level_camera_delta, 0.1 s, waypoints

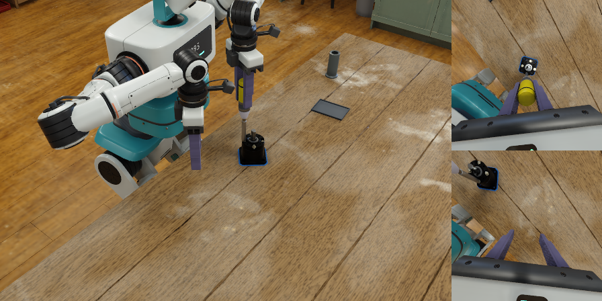R -80 805 946, 0 100 0, 4 0 -100, 70. L 48 769 1143, 2 100 0, 44 -1 -90, 34. Base. Camera 982, 0 64 77, 100 0 0

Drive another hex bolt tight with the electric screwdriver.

R500500501500500500500 L500499500500500502466 B500500500
